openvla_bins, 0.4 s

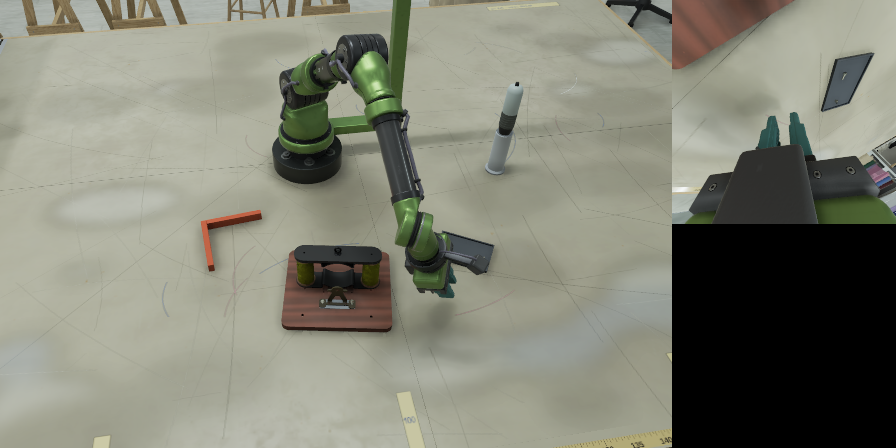R 206 115 1044, 39 49 78, 22 -87 44, 18. Camera 1652, 0 -70 -72

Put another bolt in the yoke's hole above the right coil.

177 95 164 96 152 44 49
